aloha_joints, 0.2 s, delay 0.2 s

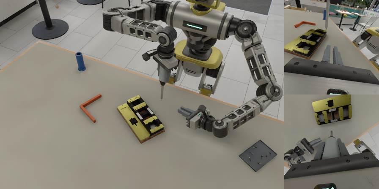R joints 103 21 -85 101 -77 97 -69, 390 -32 1030, 1 0 -100, -50 -87 0, 38. L joints 44 42 -60 82 -46 74 -98, 397 75 863, -33 -90 -27, -93 36 -6, 10. Torso joints 380. Base. Camera 1163 249 1799, -61 -30 -74, -45 89 0
[0.771, 0.725, -1.054, 1.432, -0.806, 1.296, -1.712, 0.09, 1.790, 0.372, -1.477, 1.770, -1.337, 1.697, -1.197, 0.34, 0.380, 0.000, 0.000, 0.000]

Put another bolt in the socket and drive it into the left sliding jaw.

[0.878, 0.899, -1.068, 1.455, -1.016, 1.411, -1.807, 0.09, 1.715, 0.611, -1.505, 1.823, -1.420, 1.684, -1.394, 0.25, 0.380, 0.000, 0.000, 0.000]
